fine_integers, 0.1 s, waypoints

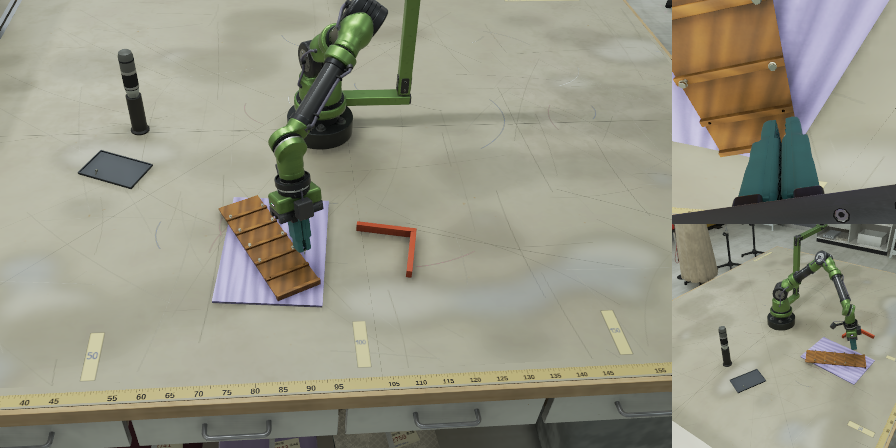R 489 -66 71, 23 10 -97, -43 90 0, 6. Camera 1506 -97 1079, -73 7 -68, 8 100 2
48938,-6644,7146,-6341,28241,735,614

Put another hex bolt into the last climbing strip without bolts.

48930,-6666,7108,-6332,28196,765,459
